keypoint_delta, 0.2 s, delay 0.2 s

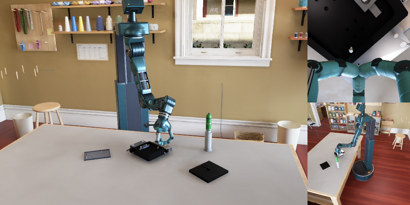R 31 732 1498, -1 100 1, 53 0 85, 0, tips 0 -8 136, 7 4 136, -8 5 136. Base. Camera 1548, -1 30 95, 100 3 0

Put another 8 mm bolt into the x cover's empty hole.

R500503500502501504498501496t500502499i500499500m501498499 B500500500
